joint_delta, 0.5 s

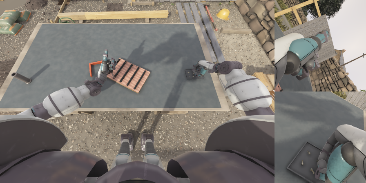R joints 10 50 -3 96 60 -52 -1, 585 -482 15, -5 16 -99, 99 13 -3, 0, tips 24 50 133, 28 66 135, 9 55 82. L joints 25 55 -54 108 50 36 88, 539 115 212, 15 -95 28, -98 -18 -8, 0, tips 86 -117 98, 31 -47 85, 7 -42 73. Torso joints 533. Base. Head 0 68. Camera 129 0 724, 38 0 -93, 0 -100 0

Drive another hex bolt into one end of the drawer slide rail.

R498504504508501495506500t500502499i501497499m500500500 L471483534511537486446500t497499500i500499496m500497497 B500500500
